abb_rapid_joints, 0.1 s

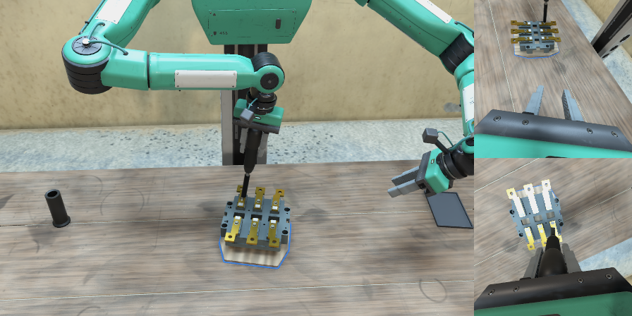R joints 75 19 -96 112 -106 93 -70, 431 -15 247, -2 -13 -99, -25 -96 13, 35. L joints 45 51 -54 79 -72 92 -101, 545 315 210, -35 -60 -72, -87 49 1, 36. Torso joints 792. Camera 1298 -93 864, -80 4 -60, 5 100 0
T_ROB_R: MoveAbsJ [74.7,18.6,-95.7,112.0,-106.1,92.8,-70.4], vmax, fine, tool0;
T_ROB_R: g_MoveTo 35.1;
T_ROB_L: MoveAbsJ [44.8,51.2,-53.9,79.0,-72.2,91.6,-100.7], vmax, fine, tool0;
T_ROB_L: g_MoveTo 35.7;
Set_torso [792.2];

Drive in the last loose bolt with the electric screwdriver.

T_ROB_R: MoveAbsJ [74.5,18.6,-95.9,111.8,-106.4,92.6,-70.5], vmax, fine, tool0;
T_ROB_R: g_MoveTo 0.4;
